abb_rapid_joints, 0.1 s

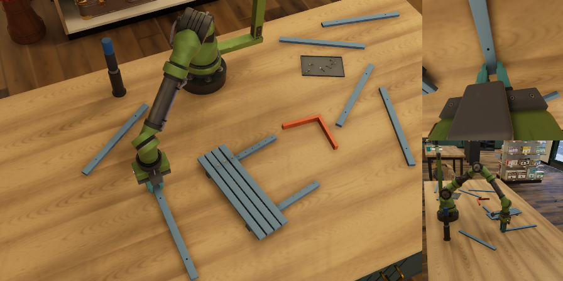R joints 21 43 -25 95 8 55 -72, 357 -291 15, 0 0 -100, 3 -100 0, 21. Camera 1026 -385 1171, -53 22 -82, 38 92 -1
MoveAbsJ [21.3,43.3,-24.6,94.5,7.9,55.4,-71.9], vmax, fine, tool0;
g_MoveTo 20.8;

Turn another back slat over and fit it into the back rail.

MoveAbsJ [20.5,42.0,-25.8,93.0,4.8,59.5,-71.8], vmax, fine, tool0;
g_MoveTo 18.1;
